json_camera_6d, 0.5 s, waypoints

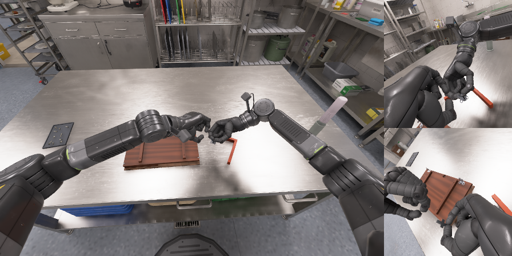R 79 54 608, -60 78 -17, -56 -26 79, 0, tips 17 37 105, 19 52 107, 6 45 66, -10 42 59, -21 41 53. L 47 26 578, 47 56 68, -54 79 -28, 4, tips 17 -33 107, 18 -61 108, 6 -43 74, -10 -40 66, -21 -39 59. Base. Camera 599, 0 -67 -75
{"right": {"position": [0.079, 0.054, 0.608], "rotation": [-0.571, -0.566, -0.594, -0.563, -0.257, 0.786], "gripper": 0.000, "thumb": [0.017, 0.037, 0.105], "index": [0.019, 0.052, 0.107], "middle": [0.006, 0.045, 0.066], "ring": [-0.010, 0.042, 0.059], "little": [-0.021, 0.041, 0.053]}, "left": {"position": [0.047, 0.026, 0.578], "rotation": [0.699, 0.239, -0.674, -0.541, 0.792, -0.281], "gripper": 0.004, "thumb": [0.017, -0.033, 0.107], "index": [0.018, -0.061, 0.108], "middle": [0.006, -0.043, 0.074], "ring": [-0.010, -0.040, 0.066], "little": [-0.021, -0.039, 0.059]}, "base": [0.000, 0.000, 0.000]}

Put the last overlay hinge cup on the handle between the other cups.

{"right": {"position": [0.061, 0.052, 0.607], "rotation": [-0.532, -0.586, -0.612, -0.588, -0.264, 0.764], "gripper": 0.000, "thumb": [0.018, 0.039, 0.104], "index": [0.019, 0.050, 0.106], "middle": [0.006, 0.045, 0.066], "ring": [-0.010, 0.042, 0.059], "little": [-0.021, 0.041, 0.053]}, "left": {"position": [0.051, 0.031, 0.584], "rotation": [0.700, 0.238, -0.673, -0.540, 0.794, -0.281], "gripper": 0.004, "thumb": [0.017, -0.033, 0.107], "index": [0.018, -0.061, 0.108], "middle": [0.006, -0.043, 0.074], "ring": [-0.010, -0.040, 0.066], "little": [-0.021, -0.039, 0.059]}, "base": [0.000, 0.000, 0.000]}
